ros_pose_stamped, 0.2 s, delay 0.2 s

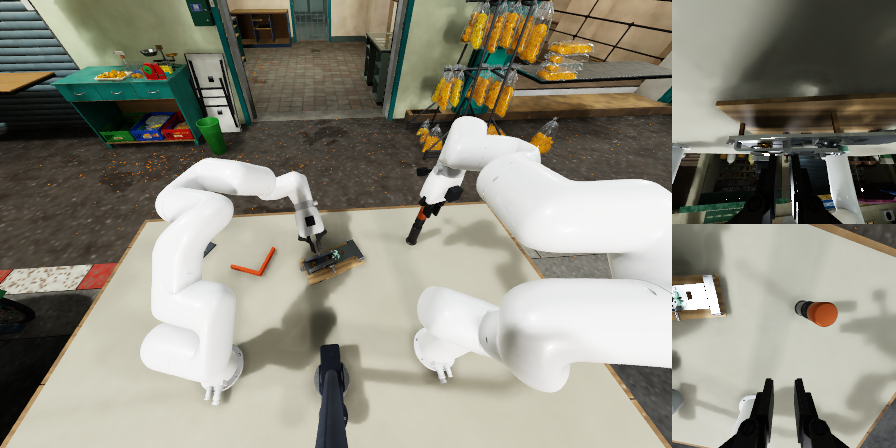R 399 -352 292, -1 0 -100, 29 -96 0, 21. L 433 35 80, -72 -21 -66, 28 -96 0, 14. Camera -83 -6 805, 65 -5 -76, -8 -100 0
right_pose: {position: {x: 0.3993, y: -0.3519, z: 0.2915}, orientation: {x: -0.989, y: -0.147, z: 0.003, w: 0.002}}
right_gripper: {position: 0.0209}
left_pose: {position: {x: 0.4330, y: 0.0349, z: 0.0801}, orientation: {x: 0.901, y: 0.127, z: -0.410, w: 0.060}}
left_gripper: {position: 0.0136}

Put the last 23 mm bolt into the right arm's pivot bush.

right_pose: {position: {x: 0.3993, y: -0.3519, z: 0.2916}, orientation: {x: -0.989, y: -0.147, z: 0.003, w: 0.002}}
left_pose: {position: {x: 0.4420, y: 0.0909, z: 0.1053}, orientation: {x: 0.914, y: 0.012, z: -0.377, w: 0.152}}
